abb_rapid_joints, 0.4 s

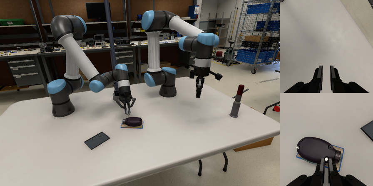R joints 54 16 130 166 118 53, 341 -1 81, 56 -4 -83, -7 -100 0, 6. L joints -9 -3 111 108 90 41, 527 357 224, 0 0 -100, 77 -64 0, 14. Camera 1144 -149 581, -87 25 -43, 30 95 -4
T_ROB_R: MoveAbsJ [53.9,16.3,129.7,165.8,118.3,52.7], vmax, fine, tool0;
T_ROB_R: g_MoveTo 6.5;
T_ROB_L: MoveAbsJ [-8.8,-2.6,110.9,108.2,90.2,41.4], vmax, fine, tool0;
T_ROB_L: g_MoveTo 14.0;

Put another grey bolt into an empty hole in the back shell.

T_ROB_R: MoveAbsJ [54.4,17.4,129.9,167.2,119.8,52.7], vmax, fine, tool0;
T_ROB_R: g_MoveTo 6.3;
